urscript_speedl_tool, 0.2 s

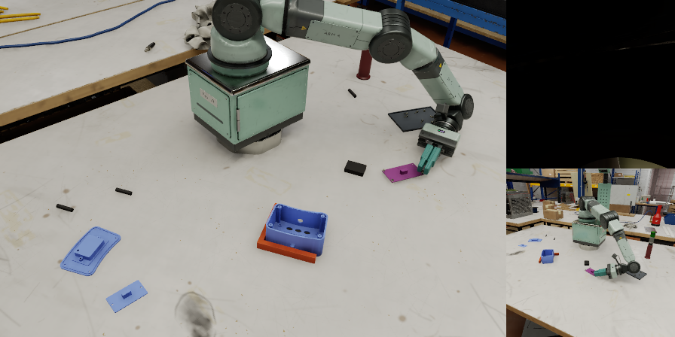R 444 789 933, -53 32 -78, 83 0 -56, 6. Camera 816, 0 65 76, 100 0 0

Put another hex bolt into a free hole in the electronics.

speedl(in_tool([0.003, 0.000, -0.010, 0.00, 0.00, 0.00]), a=5)
rq_move(246)
